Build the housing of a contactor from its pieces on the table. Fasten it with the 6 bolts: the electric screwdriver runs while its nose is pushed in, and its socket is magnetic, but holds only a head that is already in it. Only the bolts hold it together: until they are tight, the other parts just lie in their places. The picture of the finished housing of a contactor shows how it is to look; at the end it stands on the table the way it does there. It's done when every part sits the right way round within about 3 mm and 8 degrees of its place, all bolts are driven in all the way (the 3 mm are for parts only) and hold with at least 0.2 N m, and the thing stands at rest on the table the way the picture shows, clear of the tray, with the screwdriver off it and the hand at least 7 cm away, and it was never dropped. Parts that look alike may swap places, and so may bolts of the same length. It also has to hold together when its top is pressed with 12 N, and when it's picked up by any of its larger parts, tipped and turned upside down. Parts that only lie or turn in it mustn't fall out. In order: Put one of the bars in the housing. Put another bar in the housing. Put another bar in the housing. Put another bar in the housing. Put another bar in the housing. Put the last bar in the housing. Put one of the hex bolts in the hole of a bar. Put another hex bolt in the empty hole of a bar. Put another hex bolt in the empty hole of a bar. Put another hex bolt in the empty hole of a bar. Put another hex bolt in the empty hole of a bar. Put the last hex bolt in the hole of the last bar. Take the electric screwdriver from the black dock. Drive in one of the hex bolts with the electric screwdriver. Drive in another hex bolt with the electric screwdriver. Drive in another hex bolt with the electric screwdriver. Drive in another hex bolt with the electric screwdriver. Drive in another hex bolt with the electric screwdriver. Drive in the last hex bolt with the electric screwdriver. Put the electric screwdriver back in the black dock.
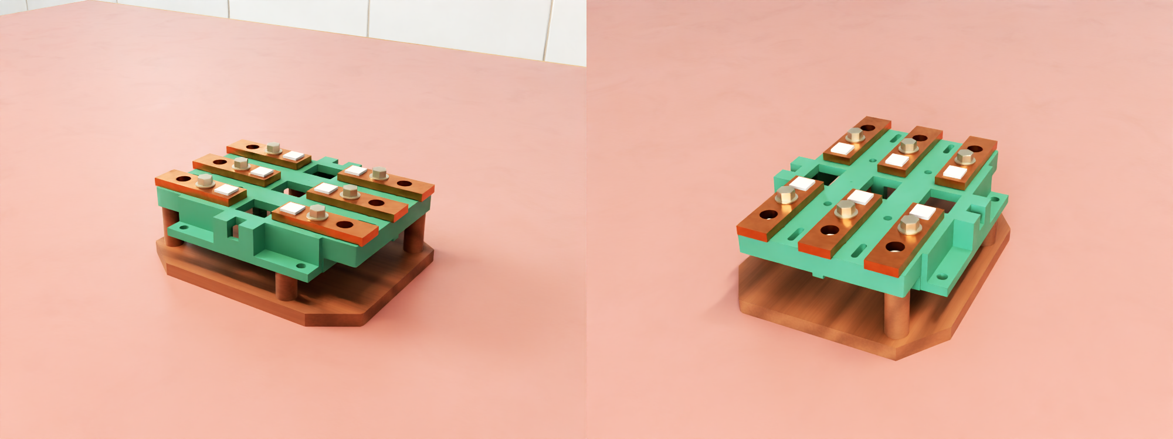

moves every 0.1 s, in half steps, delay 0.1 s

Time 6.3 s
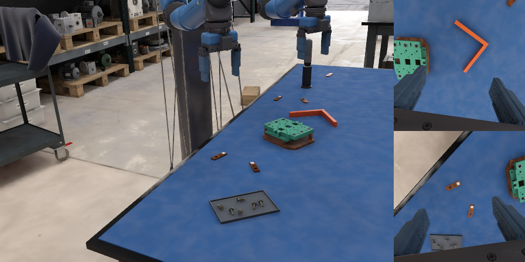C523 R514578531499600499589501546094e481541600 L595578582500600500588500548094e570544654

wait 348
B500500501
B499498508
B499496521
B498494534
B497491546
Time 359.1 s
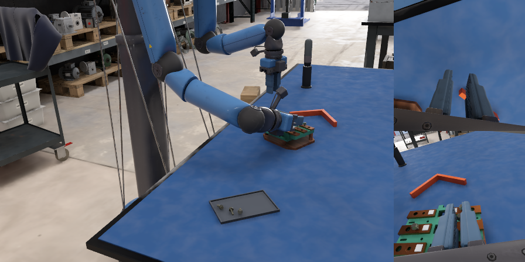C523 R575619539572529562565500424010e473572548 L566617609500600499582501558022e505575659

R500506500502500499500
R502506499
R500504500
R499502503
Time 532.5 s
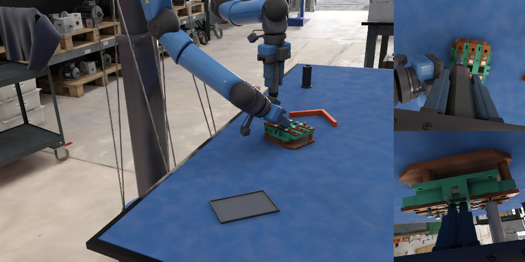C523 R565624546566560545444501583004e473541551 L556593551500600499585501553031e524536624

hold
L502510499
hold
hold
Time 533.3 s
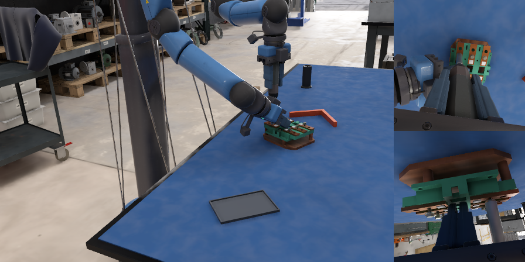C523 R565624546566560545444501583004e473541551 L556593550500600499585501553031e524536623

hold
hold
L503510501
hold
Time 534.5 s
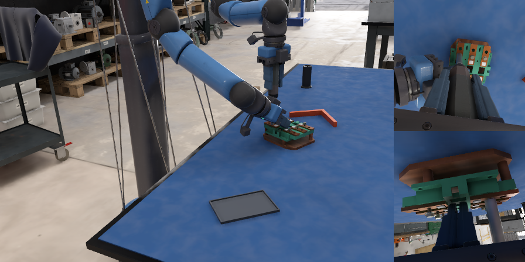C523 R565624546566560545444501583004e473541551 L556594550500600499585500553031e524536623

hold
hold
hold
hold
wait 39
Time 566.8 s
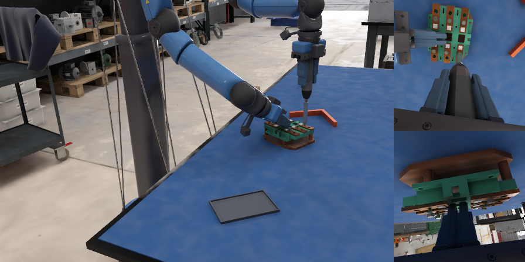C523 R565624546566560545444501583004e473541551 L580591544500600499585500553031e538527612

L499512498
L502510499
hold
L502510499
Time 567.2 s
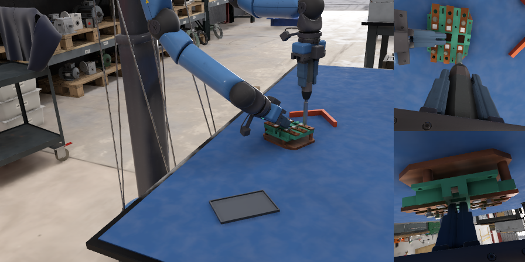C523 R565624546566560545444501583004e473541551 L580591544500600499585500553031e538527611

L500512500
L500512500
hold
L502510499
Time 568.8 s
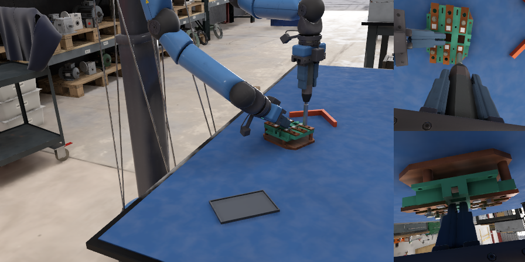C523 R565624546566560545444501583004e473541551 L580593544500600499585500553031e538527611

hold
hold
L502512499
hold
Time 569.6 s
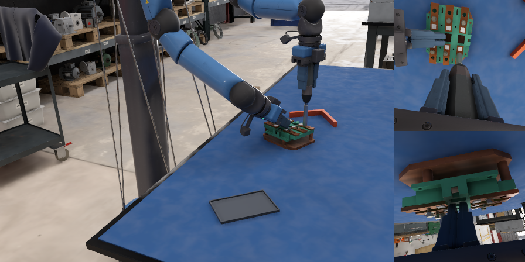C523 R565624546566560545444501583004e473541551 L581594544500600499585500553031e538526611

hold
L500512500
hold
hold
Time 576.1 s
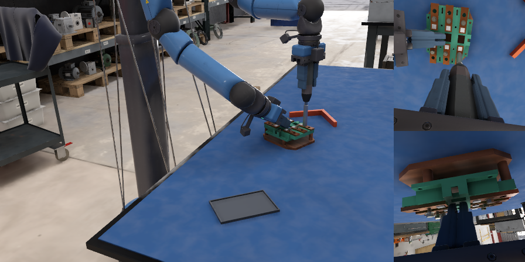C523 R565624546566560545444501583004e473541551 L580593544500600499585500552031e538527611

L490476490498500501500
L482476485496500500500
L476482482
L469490478499500498500
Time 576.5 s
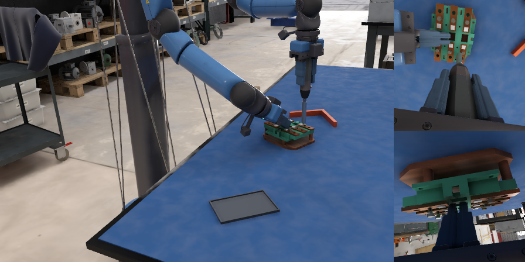C523 R566624545566560545444501583004e473541551 L578589542501600497585501552031e536528612

L466494476500500500500
L465500474501500502500
L470502476504500502500
L476502482
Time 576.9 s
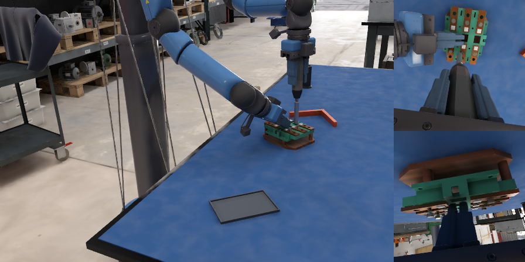C523 R565624546566560545444501583004e473541551 L569588537501600498585500552031e533527608

L484502488
L492502493501500502500
hold
hold
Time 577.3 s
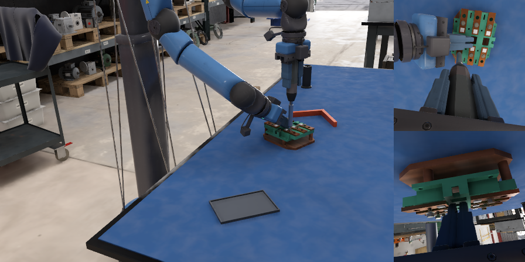C523 R565624546566560545444501583004e473541551 L566589534500600499585501552031e533526607

hold
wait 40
L502502499
L502510499
L502514499499500498500
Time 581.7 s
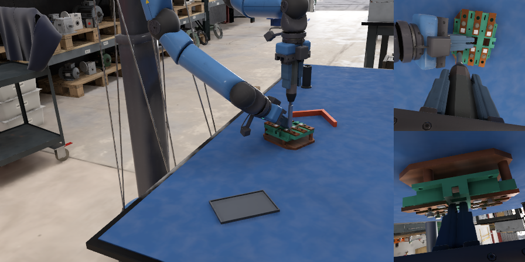C523 R565624546566560545444501583004e473541551 L566589534500600499585501552031e533526607

L502512499
L500512500
L500514500
L502510499
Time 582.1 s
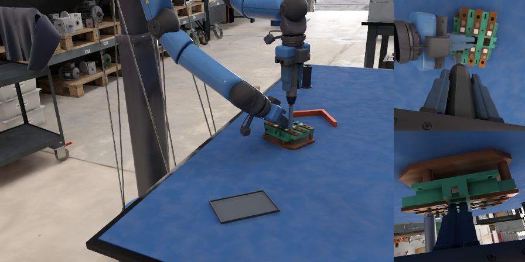C523 R565624546566560545444501583004e473541551 L566591534501600499585500552031e533526607

hold
L503510501
L503512501
hold
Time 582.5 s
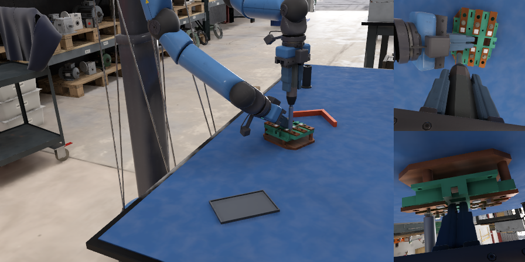C523 R565624546566560545444501583004e473541551 L566592534501600499585500553031e533526606

L500512500
hold
L502508499
L502510499
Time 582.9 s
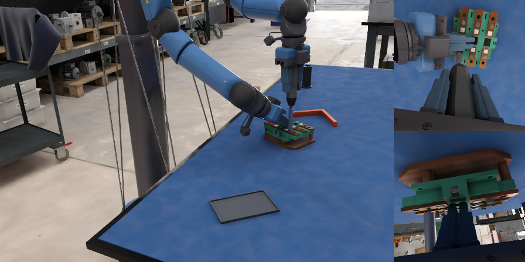C523 R565624546566560545444501583004e473541551 L566592534501600499585500552031e533526606

hold
hold
L502510499
hold
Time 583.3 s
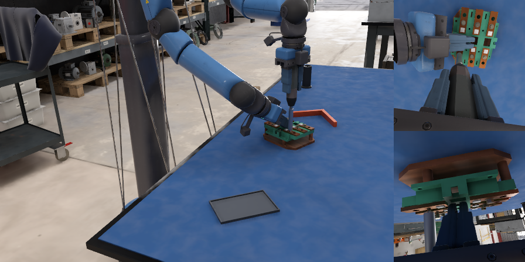C523 R565624546566560545444501583004e473541551 L566593534501600499585500552031e533525606

L500510500
hold
L502512499
hold
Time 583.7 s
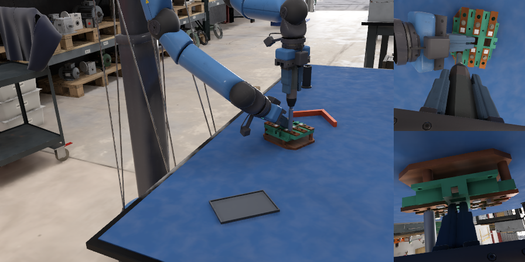C523 R565624546566560545444501583004e473541551 L566593534501600499585500552031e533525606

hold
L500510500
L500512500
hold
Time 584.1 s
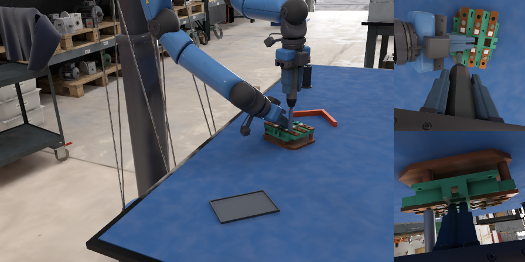C523 R565624546566560545444501583004e473541551 L566593534501600499585500553031e533525606

hold
L502512499
hold
hold
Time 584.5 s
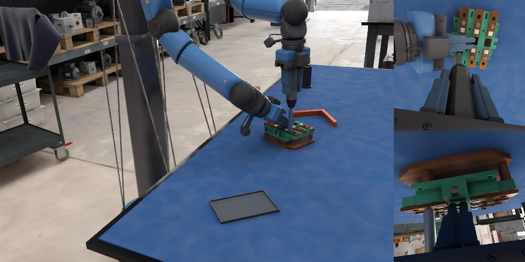C523 R565624546566560545444501583004e473541551 L566594534501600499585500552031e533525606

hold
L500512500
hold
hold
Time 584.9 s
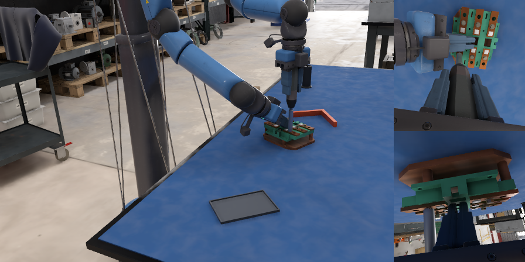C523 R565624546566560545444501583004e473541551 L566594534501600499585500553031e533525606

hold
L502512499
hold
hold
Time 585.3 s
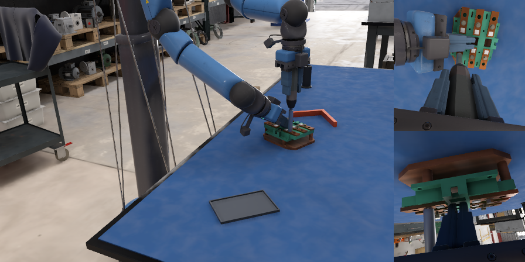C523 R565624546566560545444501583004e473541551 L566594534501600499585500553031e533525606

hold
hold
hold
hold
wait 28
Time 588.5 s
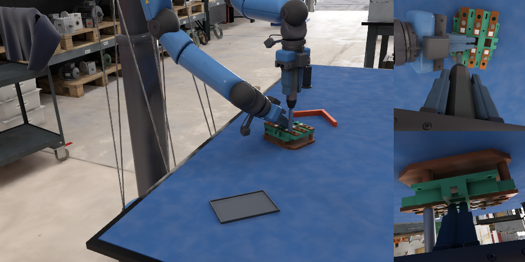C523 R565624546566560545444501583004e473541551 L566594534501600499585500553031e533525606

hold
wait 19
L502508499
L500504500
L500500500
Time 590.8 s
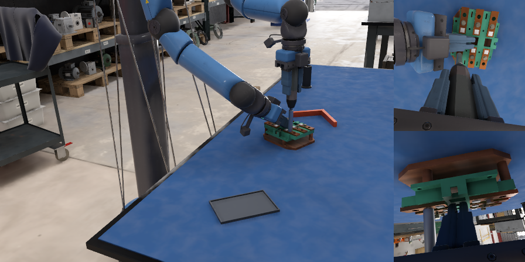C523 R565624546566560545444501583004e473541551 L566594534501600499585500552031e533525606

L500494500
L503486501
L507480501
L512478505
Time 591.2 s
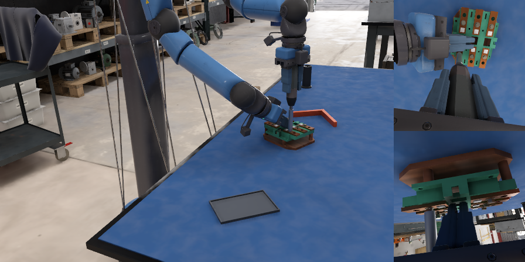C523 R566624545566560545444500583004e473541551 L567592534500600499585500552031e533526607

L518482511
L521486513
L522492515
L520498514
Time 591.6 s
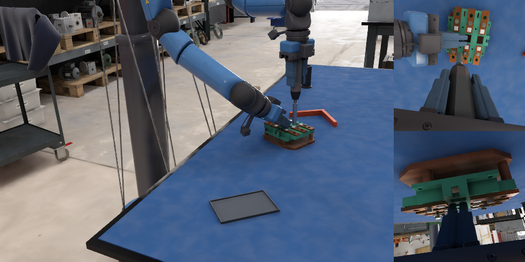C523 R565624546566560545444501583004e473541551 L571588537501600499585500552031e534527609

L515502510
L507502505
L503502501
hold
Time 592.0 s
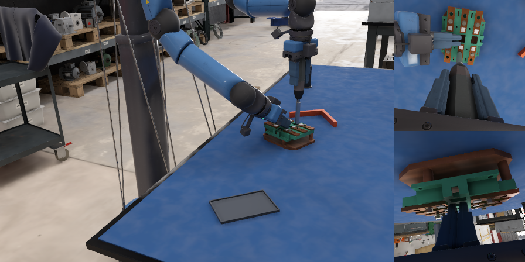C523 R565624546566560545444501583004e473541551 L573589539501600499585500552031e535527609

hold
L502498499
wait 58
L502498499501500502500
L502502499499500505500
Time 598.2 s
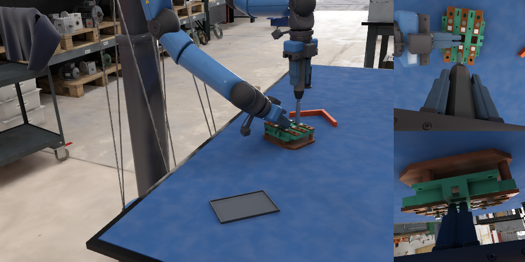C523 R565624546566560545444501583004e473541551 L573589539500600499585500552031e535527609

L502504499497500511500
L503506501498500513500
L502504499497500511500
L501506497497500506500
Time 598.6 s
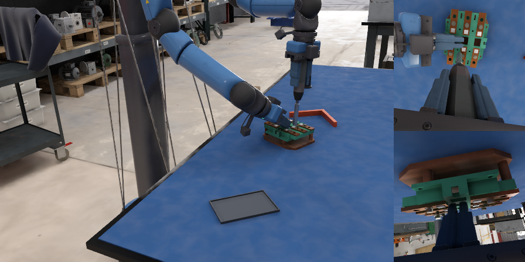C523 R565624546566560545444501583004e473541551 L573590539493600497585508552031e537526609

L502508499
L502504499502500499500
L502500499502500496500
L503498501501500495500
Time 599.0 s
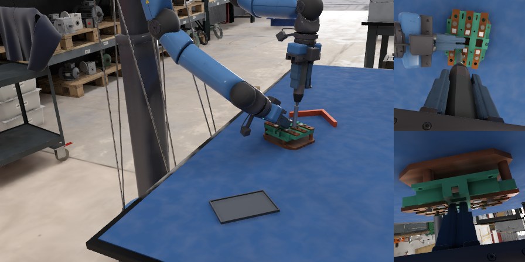C523 R566624546566560545444501583004e473541551 L573591539492600497585508552031e537525609

L503500501
L502500499501500497500
L502498499
L502496499
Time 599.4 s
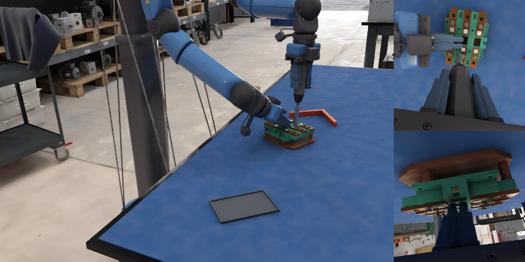C523 R566624546566560545444501583004e473541551 L573591539495600498585506552031e537526609

L501492497
L501490497
L502490499
L502492499501500497500
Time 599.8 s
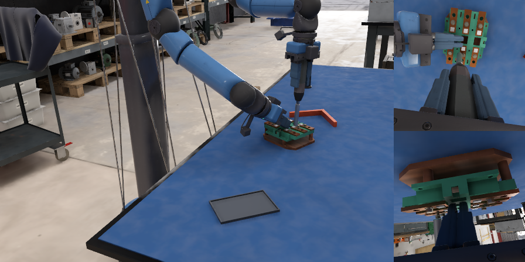C523 R566624546566560545444501583004e473541551 L573590539495600498585506552031e537526609

L502496499502500492500
L502498499502500492500
L502498499501500495500
hold
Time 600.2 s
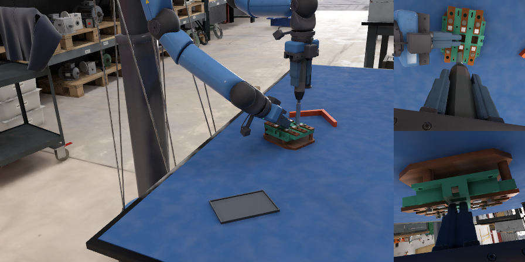C523 R566624546566560545444501583004e473541551 L574589539500600499585501552031e536526609

hold
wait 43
L503504501
L502510503
L501512502
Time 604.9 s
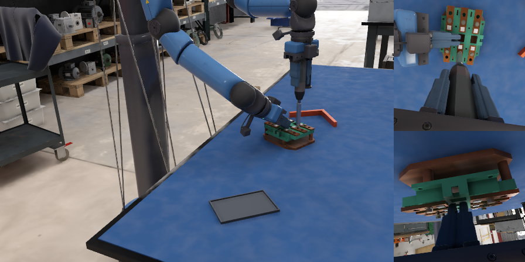C523 R566624546566560545444501583004e473541551 L574590539500600499585500552031e535527609

L502512499
L501514497
hold
hold
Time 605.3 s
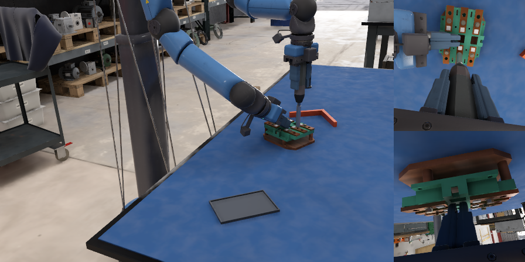C523 R565624546566560545444501583004e473541551 L574592539500600499585501552031e536526609

L501508497
hold
L502508499
hold
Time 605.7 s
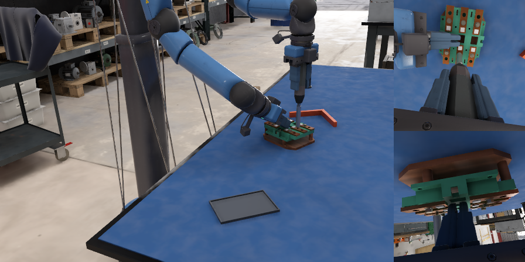C523 R565624546566560545444501583004e473541551 L574592539500600499585500552031e536526608

L502510499
hold
hold
hold
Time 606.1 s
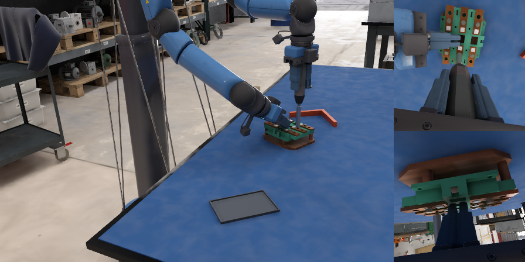C523 R565624546566560545444501583004e473541551 L574593539500600499585500552031e536526608

L502510499
hold
hold
hold
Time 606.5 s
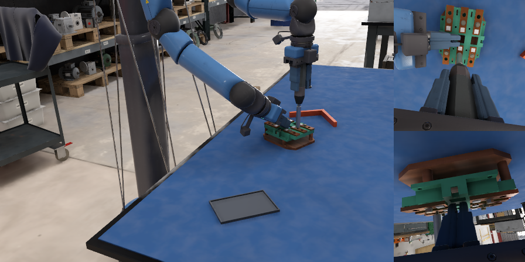C523 R565624546566560545444501583004e473541551 L574593539500600499585500552031e536526608

L502510499
hold
L502510499
hold
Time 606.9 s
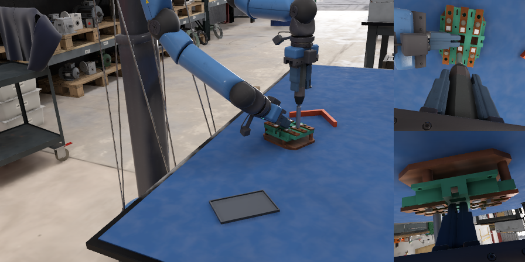C523 R565624546566560545444501583004e473541551 L574593539500600499585500552031e536526608

L502510499
hold
L502510499
hold
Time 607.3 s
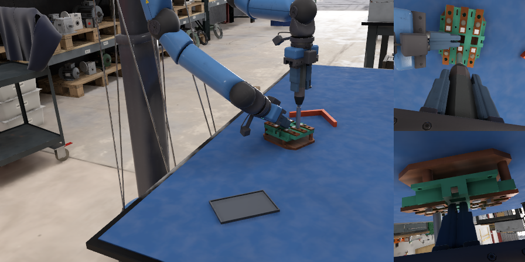C523 R565624546566560545444501583004e473541551 L574593539500600499585500552031e536526608

L502510499
hold
L502510499
L502512499
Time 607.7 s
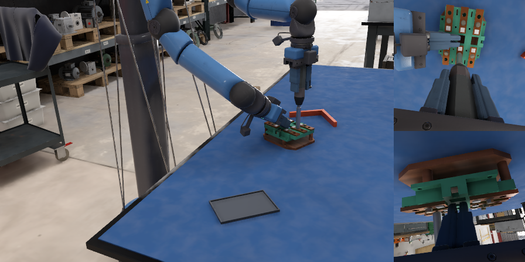C523 R565624546566560545444501583004e473541551 L574594539500600499585500552031e536526608

hold
hold
hold
L502510499
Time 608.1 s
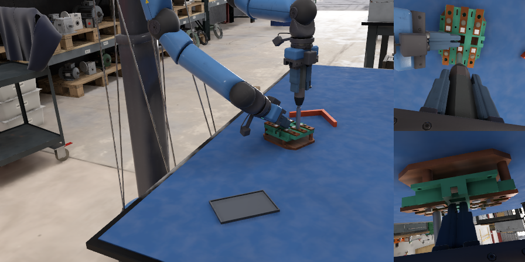C523 R565624546566560545444501583004e473541551 L574594539500600499585500552031e536526608

L502512499
hold
hold
hold
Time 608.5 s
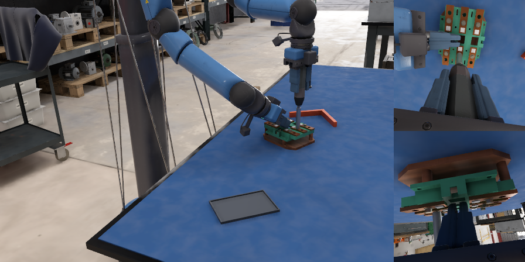C523 R565624546566560545444501583004e473541551 L574594539500600499585500552031e536526608

hold
hold
hold
hold
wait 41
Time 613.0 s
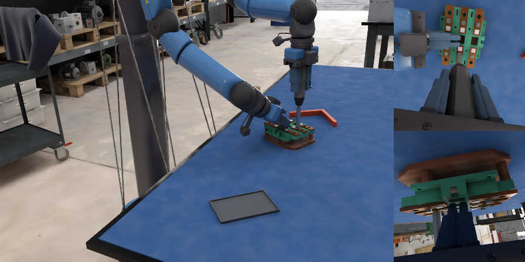C523 R565624546566560545444501583004e473541551 L574594539500600499585500552031e536526608

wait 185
L502510499
L503508498
L503502498
L504496500
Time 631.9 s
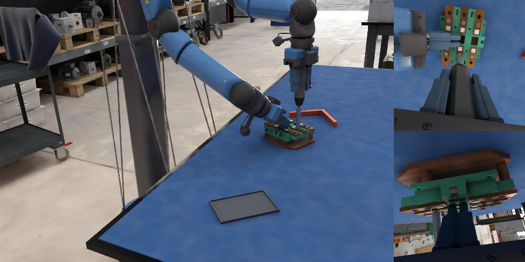C523 R565624546566560545444501583004e473541551 L574594539500600499585500552031e536526608

L504490502497500499500
L506484506496500498500
L510474517494500494500
L514468533492498491500
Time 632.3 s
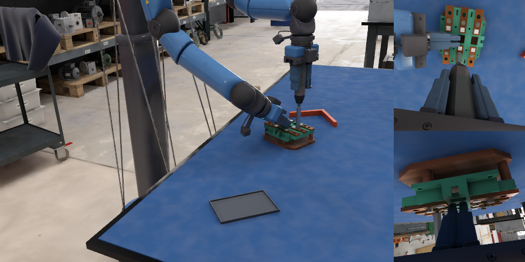C523 R566624545566560545444500583004e473541551 L574592539500600497585502552031e535527610

R493510504 L516466553488498491500
R492506502 L522464568484498488500
R491500500 L529464575486498487500
R489490497 L531462579489496488500
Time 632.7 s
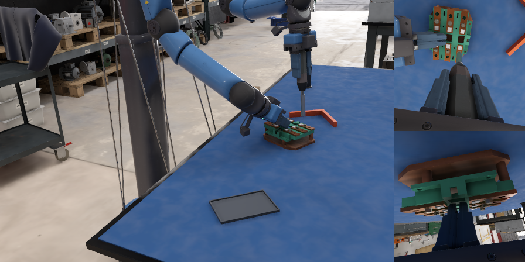C523 R565624545566561545444500583004e472541552 L579584553509599487584499554031e529537628

R488478491496500500500 L530466582492494491500
R482474485493500499500 L529474587496494493500
R475474473481498499500 L529482592500492496500
R469474458469496499500 L527488593501490497500
